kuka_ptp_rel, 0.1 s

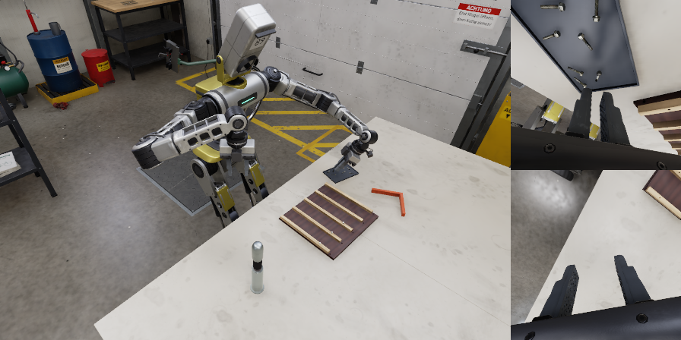R joints 102 72 -76 123 -72 109 -76, 328 -291 308, 0 0 -100, 76 65 0, 44. L joints 58 41 -65 65 -88 100 57, 444 261 53, -41 -28 -87, 59 -81 -1, 12. Torso joints 399. Base. Camera 929 -897 1011, -51 59 -63, 76 65 0

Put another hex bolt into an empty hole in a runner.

L: PTP_REL {A1 -0.15, A2 -0.10, A3 -0.09, A4 -0.26, A5 -0.08, A6 -0.23, A7 -0.23}
